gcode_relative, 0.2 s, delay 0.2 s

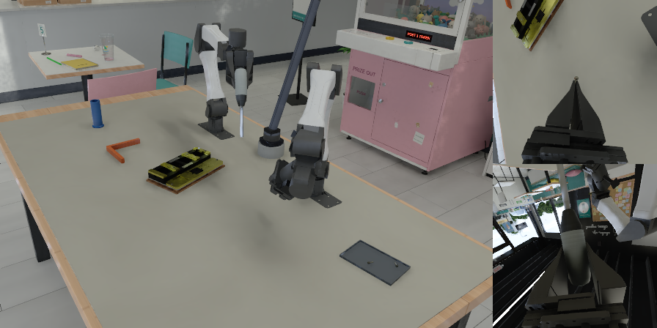R 189 61 308, 50 87 -3, -87 50 0, 37. L 241 305 106, 16 -67 -73, -70 44 -56, 2. Camera 965 1171 723, -52 -72 -45, -82 58 3

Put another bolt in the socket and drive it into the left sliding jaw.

T1 G91 G1 X0.0 Y0.0 Z0.0 A0.0 B0.0 C0.0 S27.0
T2 G91 G1 X-0.3 Y-19.8 Z9.7 A-4.2 B5.1 C3.5 S0.0
